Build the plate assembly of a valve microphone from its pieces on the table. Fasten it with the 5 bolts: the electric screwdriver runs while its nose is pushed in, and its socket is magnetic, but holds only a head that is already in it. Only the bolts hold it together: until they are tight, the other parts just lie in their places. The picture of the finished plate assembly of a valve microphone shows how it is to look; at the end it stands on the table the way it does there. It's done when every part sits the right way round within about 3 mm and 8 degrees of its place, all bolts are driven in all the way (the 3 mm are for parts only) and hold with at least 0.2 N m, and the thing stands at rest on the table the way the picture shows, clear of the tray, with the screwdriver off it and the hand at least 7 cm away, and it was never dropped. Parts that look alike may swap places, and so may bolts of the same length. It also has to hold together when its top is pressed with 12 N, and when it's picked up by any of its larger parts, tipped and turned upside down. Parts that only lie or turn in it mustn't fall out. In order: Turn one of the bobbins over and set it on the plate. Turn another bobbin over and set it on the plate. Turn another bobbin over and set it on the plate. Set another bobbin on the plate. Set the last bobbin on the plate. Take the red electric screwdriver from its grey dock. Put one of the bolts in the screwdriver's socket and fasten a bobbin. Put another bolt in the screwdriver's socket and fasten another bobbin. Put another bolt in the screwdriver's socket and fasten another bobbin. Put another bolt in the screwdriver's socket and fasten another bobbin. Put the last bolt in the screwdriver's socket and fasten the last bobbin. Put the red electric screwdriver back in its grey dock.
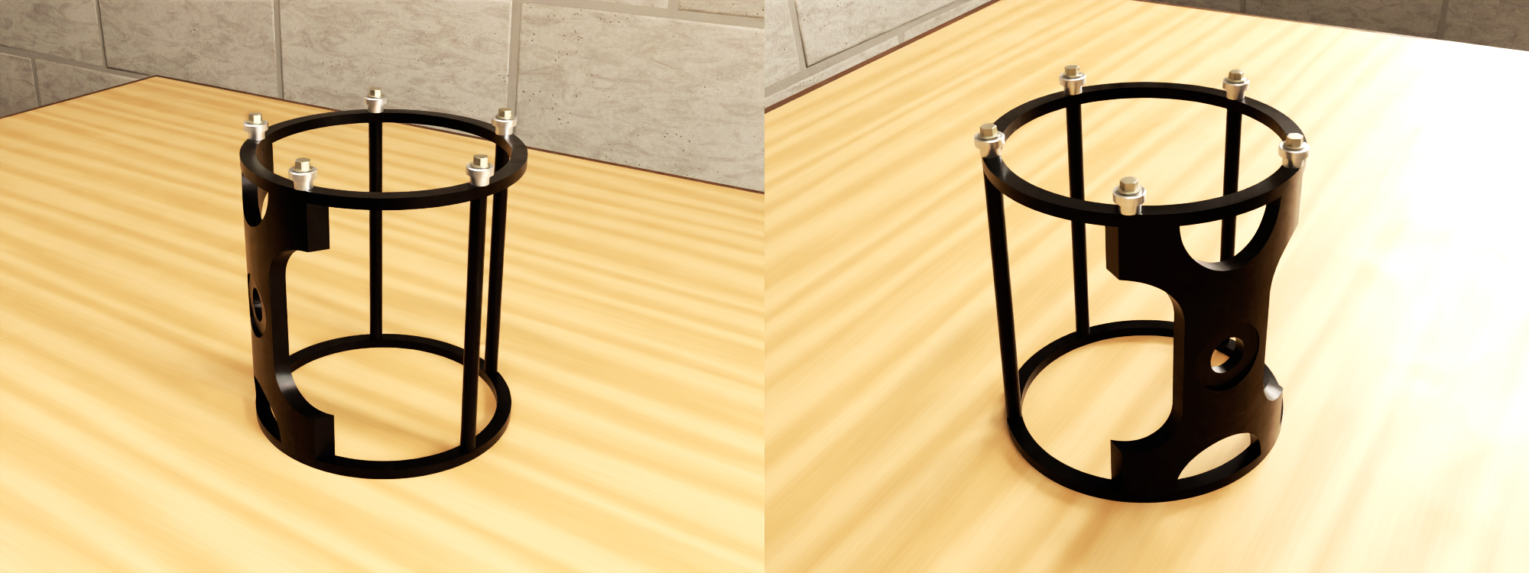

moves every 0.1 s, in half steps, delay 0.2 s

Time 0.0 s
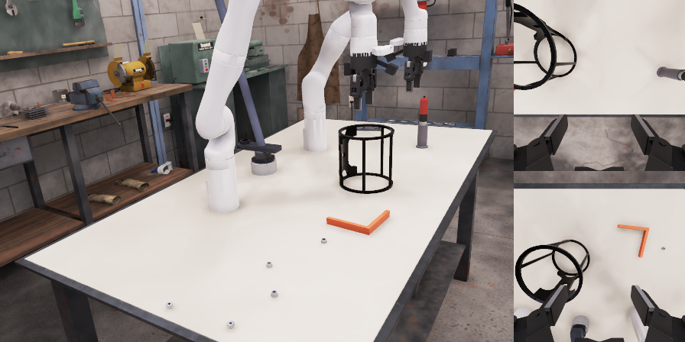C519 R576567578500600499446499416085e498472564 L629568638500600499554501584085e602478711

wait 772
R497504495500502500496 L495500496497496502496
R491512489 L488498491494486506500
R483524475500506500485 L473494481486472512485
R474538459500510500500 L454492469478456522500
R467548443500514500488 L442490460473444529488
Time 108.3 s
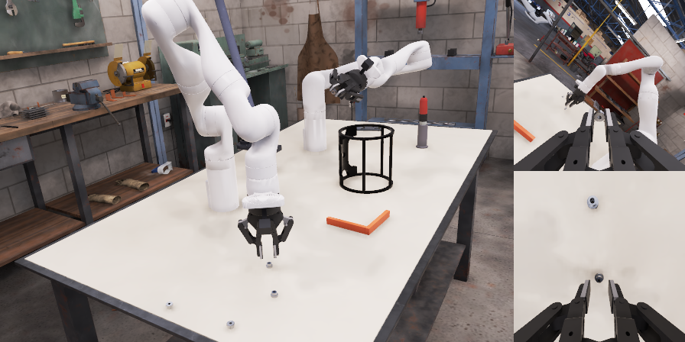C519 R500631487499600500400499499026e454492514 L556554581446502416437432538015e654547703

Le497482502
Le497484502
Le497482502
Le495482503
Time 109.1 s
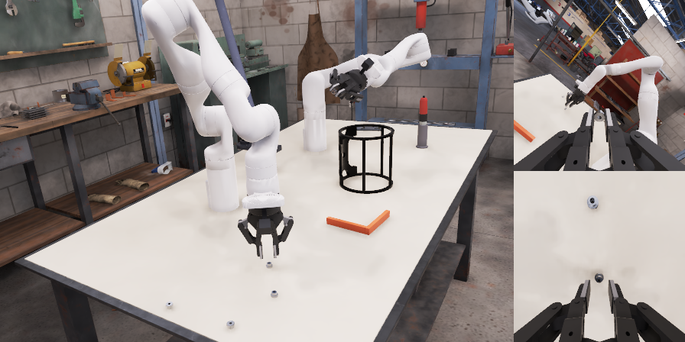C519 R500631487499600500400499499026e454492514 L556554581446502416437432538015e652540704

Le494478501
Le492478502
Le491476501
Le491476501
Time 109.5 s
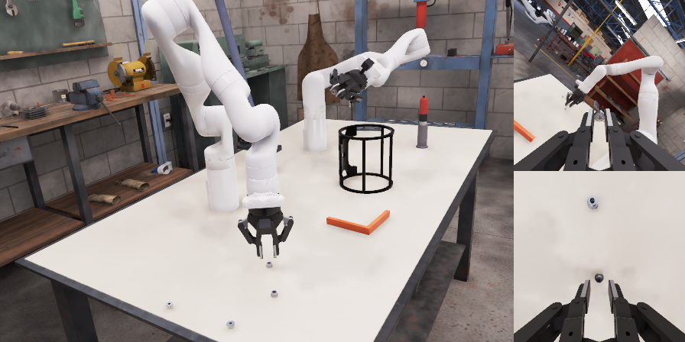C519 R500631487499600500400499499026e454492514 L556554581446502416438432538015e651535704

Le490474499
Le488470500
Le487470498
Le486468499
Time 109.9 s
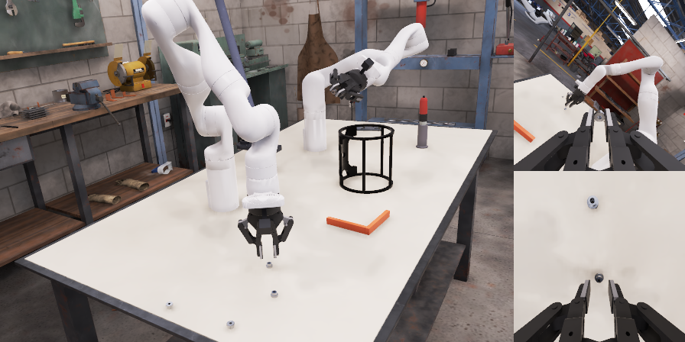C519 R500631487499600500400499499026e454492514 L556554581446502416437432538015e649529704

Le485466497
Le482464497
Le479462496
Le482468497
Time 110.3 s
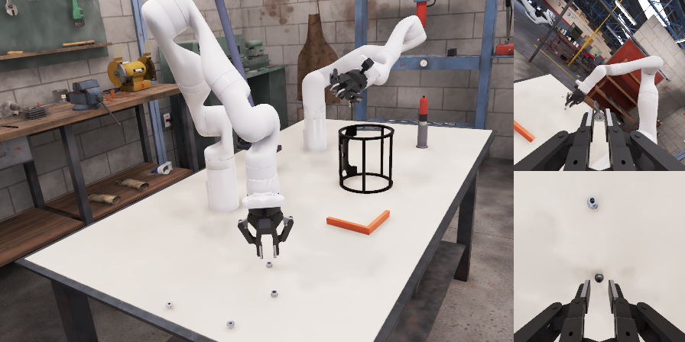C519 R500631487499600500400499499026e454492514 L556554581446502416437432538015e645522704

hold
hold
hold
hold
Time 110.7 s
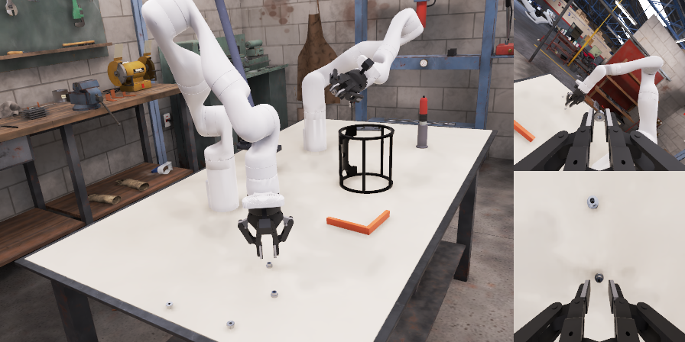C519 R500631487499600500400499499026e454492514 L556554581446502416437432538015e643518703

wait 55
L500498500
L501490502
L502484503501500497500
L507482508503502489500
L511486512505502481500
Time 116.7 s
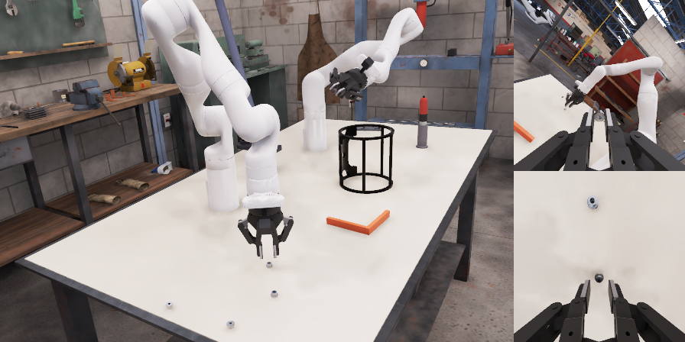C519 R500631487499600500400499499026e454492514 L556552581446503416437432538015e642517705

L516496516506502478500
L513504515504504479500
L515508514504504479500
L515510514504502479500
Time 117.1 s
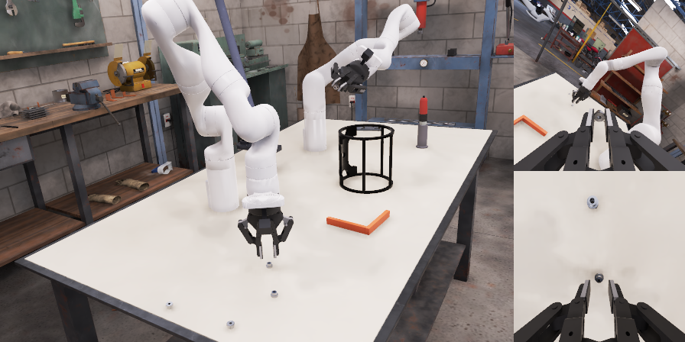C519 R500631487499600500400499499026e454492514 L559550584446514417428441537015e643515713

L514508513505502481500
L516508512506504478500
L519512512506504478500
L516512516506504478500
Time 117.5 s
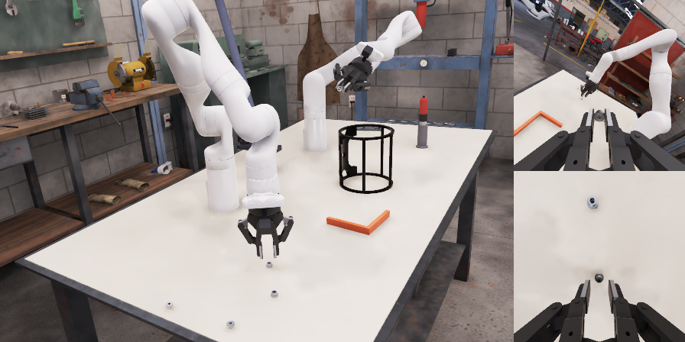C519 R500631487499600500400499499026e454492514 L562552587447525419420452537015e648524717

L516512516506506478500e507514505
L515512514507506480500
L513512515506506478500e499494505
L518516520507508473500
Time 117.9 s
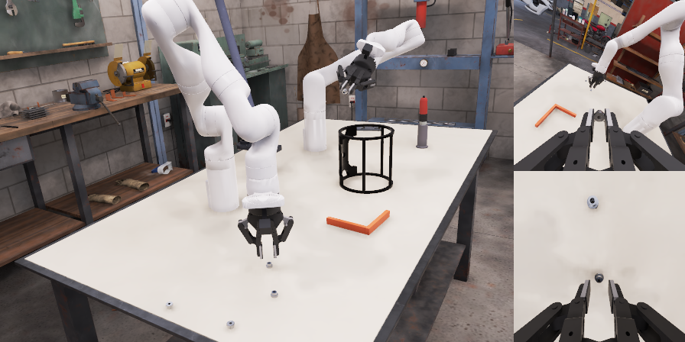C519 R500631487499600500400499499026e454492514 L566555590449537422415463538015e650530718

L526520524511512466500
L526522529512514465500
L527522531514516464500
L531524530514520460500
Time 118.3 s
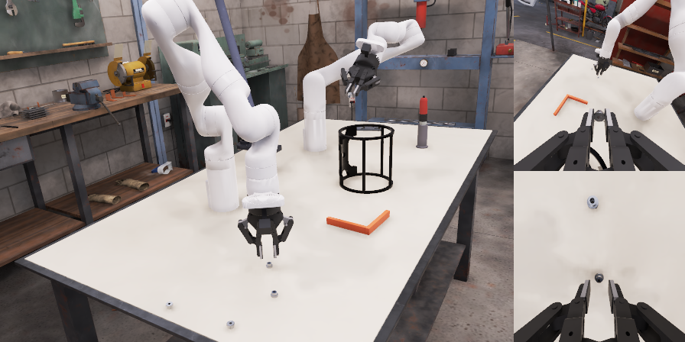C519 R500631487499600500400499499026e454492514 L571559596454552429412481543015e650528719

L534526531517522458500
L536528535519526457500
L538528538521530456500
L542530540524534454500
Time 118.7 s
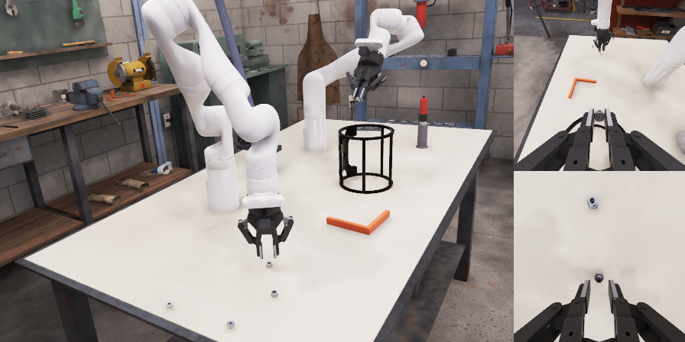C519 R500631487499600500400499499026e454492514 L578564603462572442417501556015e647524716

L543530542527536454500e475466450
L546532543530540455500
L548536546531542457500
L548536546533544460500
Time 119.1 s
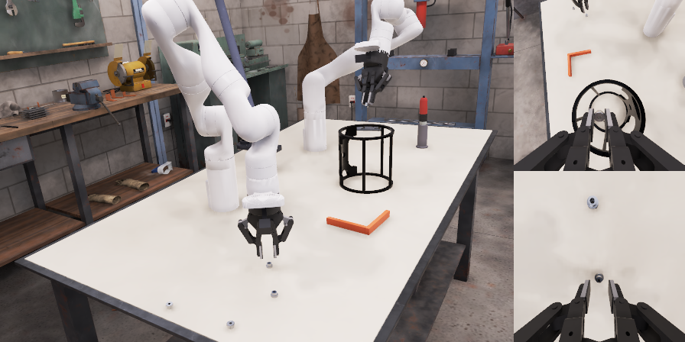C519 R500631487499600500400499499026e454492514 L587570612476591465438514578015e643518707

L548536544535544464500e476486435
L542536536533540469500
L531538526525530476500
L519536517517520486500
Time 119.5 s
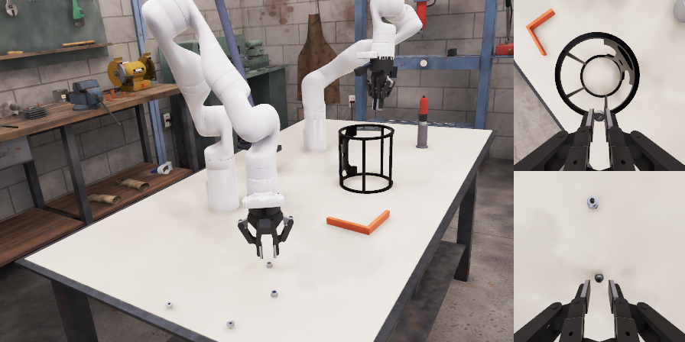C519 R500631487499600500400499499026e454492514 L597578621493599492469505595015e639515696

L509532508509510492500
L504528502
L500520500
L501512502
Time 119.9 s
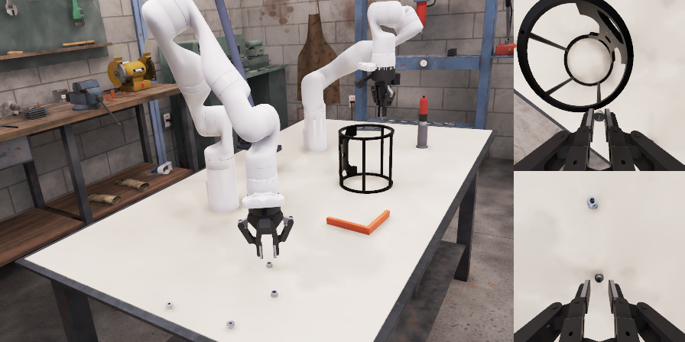C519 R500631487499600500400499499026e454492514 L600585624500600501478499598015e638516691

L503504501
hold
hold
hold
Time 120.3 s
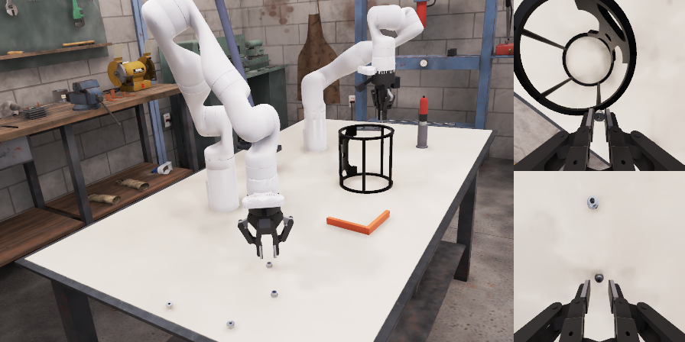C519 R500631487499600500400499499026e454492514 L600586624500600500478500598015e639517692

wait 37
L500502500
L500506500
L500510500
L499508498
L499508498
L500508500
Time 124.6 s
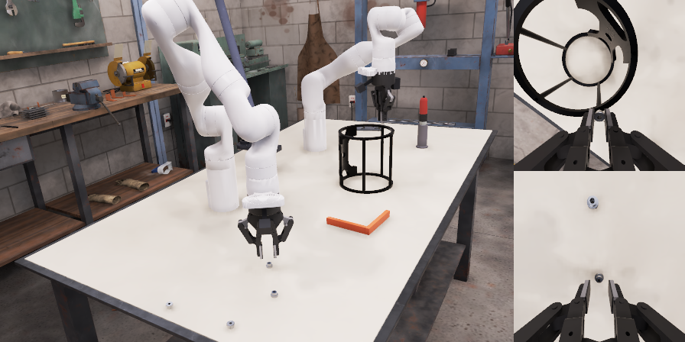C519 R500631487499600500400499499026e454492514 L600588624500600501478499598015e639518691

L500508500
L500506500
L498506501
L500508500
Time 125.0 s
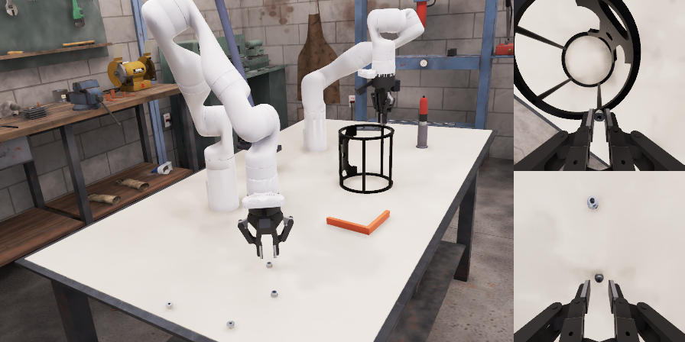C519 R500631487499600500400499499026e454492514 L600589624500600500478500598015e639518691

hold
hold
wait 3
Le454418529
hold
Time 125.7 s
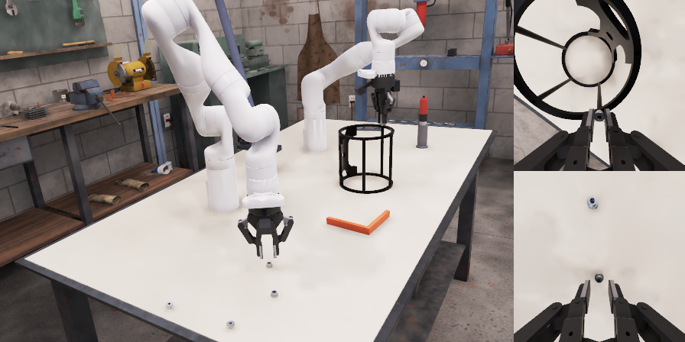C519 R500631487499600500400499499026e454492514 L600589624500600500478500598015e639518691

hold
hold
hold
hold
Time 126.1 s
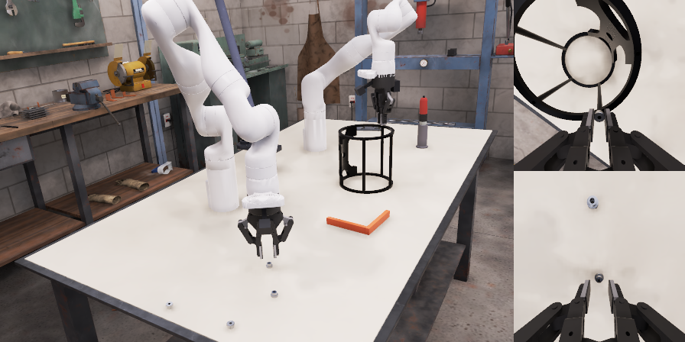C519 R500631487499600500400499499026e454492514 L600589623500600500478500598015e633507695

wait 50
L501506502500500500514
L501506502500500500510
hold
hold
R500500500500500500503
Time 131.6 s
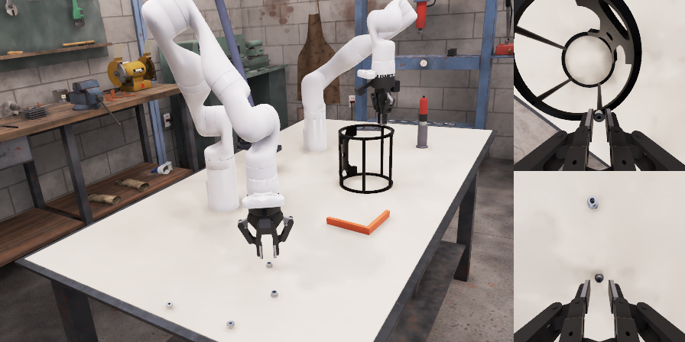C519 R500631487499600500400499499026e454492514 L600590624500600501478499598024e633508695

R500506500 L500492500
R498512501500500500497 L500482500
R499518503 L496468498497496502500
R500520500 L493458492494492506500
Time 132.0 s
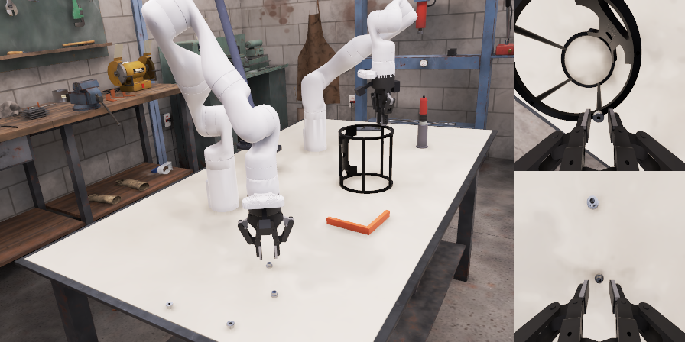C519 R500632487499600500400499499030e454492513 L600588624500600500478500598025e633507695

R500518500 L485456486486482512500
R498512501500500500504 L475462480479470519500
R500506500 L466468473471462526500e517502566
R500504500 L461472469466456533500
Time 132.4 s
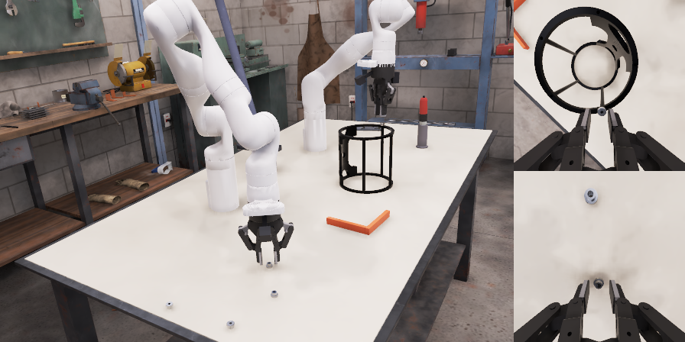C519 R500636487499600500400499499029e455494511 L596580621493599490465507593025e632503702

L462474466467456540500
R500500500498500501476 L462472466469458543500
L463474468472460544500
R500498500500500500500 L463476468475462545500
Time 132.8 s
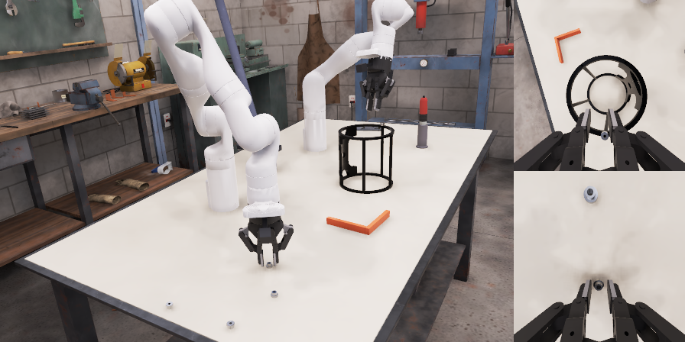C519 R500637487499600500400499499023e456494511 L589574614475590463435513575025e636506717

L464474470477466548500e529542550
L467472471479470547500
L470474471480472549500
L465476472482474549500
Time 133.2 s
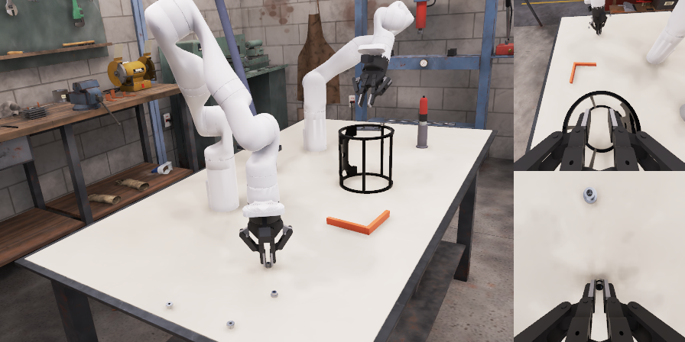C519 R500636487499600500400499499010e456494511 L582568607461571442416498554025e641513728

L469478474482476549500e528554521
L469478474482480549500
L470480476485484550500
L468478477487486549500
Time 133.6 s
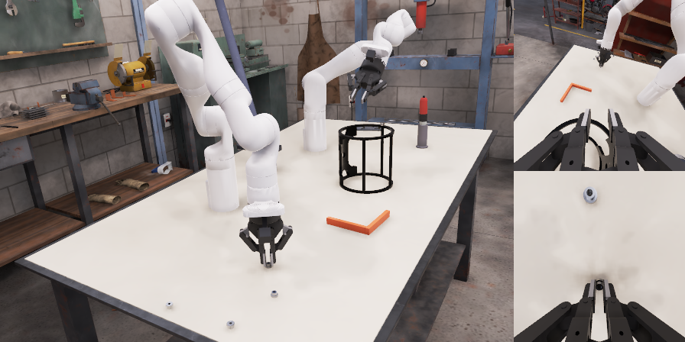C519 R500636487499600500400499499010e456494511 L575563601452547426413473540025e646522732

L467478475488488551500
L466478473486490552500
L466480473488492551500
L464482470490494547500
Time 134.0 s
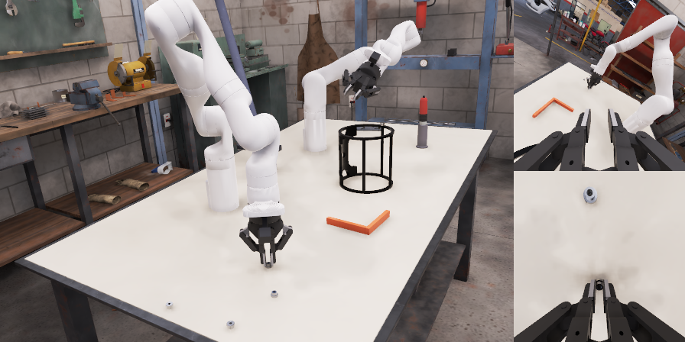C519 R500636487499600500400499499010e456494511 L568558596446521419424446536025e652534728

L468486468491496537500
L469490467494498522500
L479494471
L485498478499500503500
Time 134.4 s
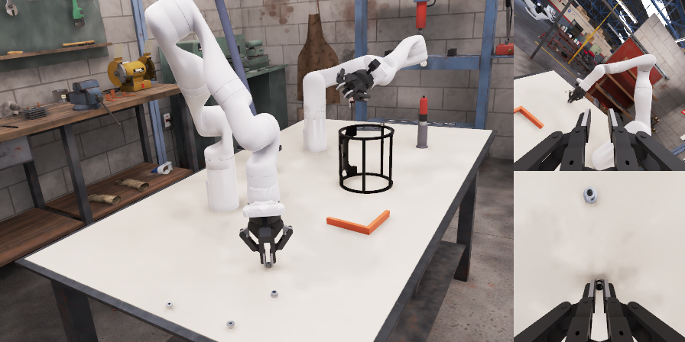C519 R500636487499600500400499499010e456494511 L562555589445501416440429538025e655545715

L495498487
hold
hold
hold
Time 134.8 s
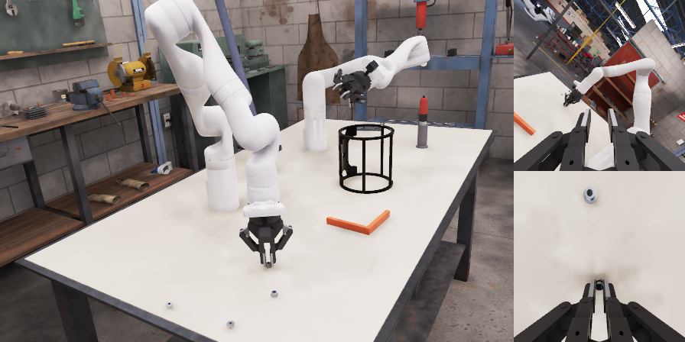C519 R500636487499600500400499499010e456494511 L559555586445500416441429538025e654544711

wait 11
R500500500500500500514
R500500500500500500507
hold
hold
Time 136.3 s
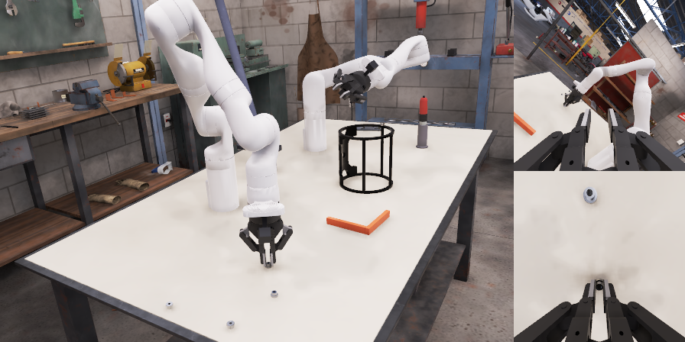C519 R500636487499600500400499499022e456494511 L560555586445501416441429538025e654544711

hold
hold
R501502502
R501504502
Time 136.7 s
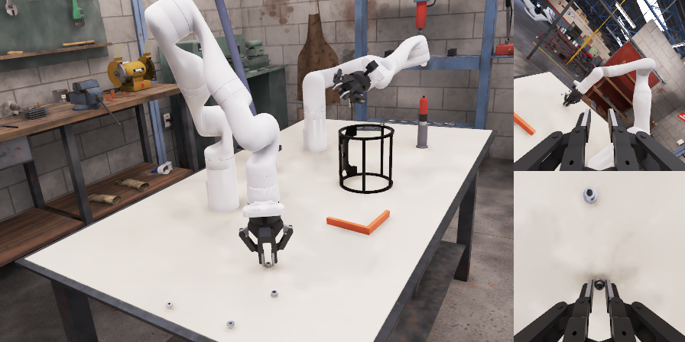C519 R500636487499600500400499499017e456494511 L560555586445501416441429538025e654544711

hold
hold
R500500500500500500483
hold
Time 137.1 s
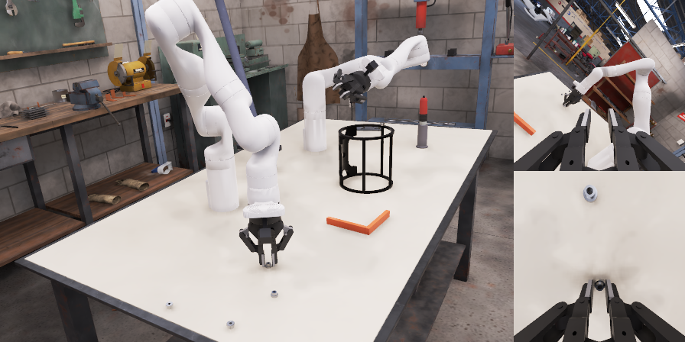C519 R500637488499600500400499499017e456494511 L560555586445501416441429538025e654544711

hold
hold
hold
hold
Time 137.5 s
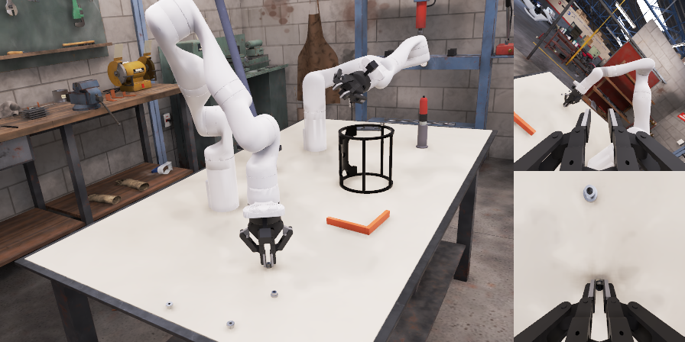C519 R500637488499600500400499499010e456494511 L560555586445501416441429538025e654544711

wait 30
R502494499
R502486499
R506472506503508498500
R512460516509516495500
R520448530515530494500
R528444544523546491500
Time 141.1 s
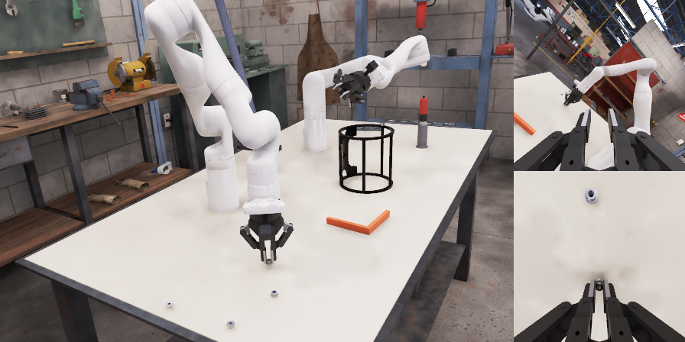C519 R501633489500600501400500503010e454492514 L560555586445501416441429538025e654544711

R533442557532558491500
R537440564539564491500
R540442569543566494500
R543442570545566497500
